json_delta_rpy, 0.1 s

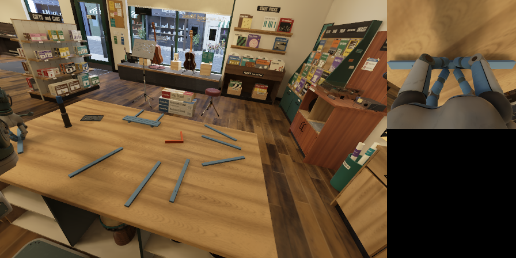R 504 413 37, 0 0 -100, -98 -19 0, 21, tips 0 -20 158, 20 0 158, 0 20 158, -20 0 157. Base. Camera -51 -770 695, 85 16 -51, 24 -97 10

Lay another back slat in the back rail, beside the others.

{"arm": {"position": {"x": -0.5, "y": -2.5, "z": 11.6}, "rotation": {"roll": 0.0, "pitch": 0.0, "yaw": -1.5}, "grip": 0.04}}
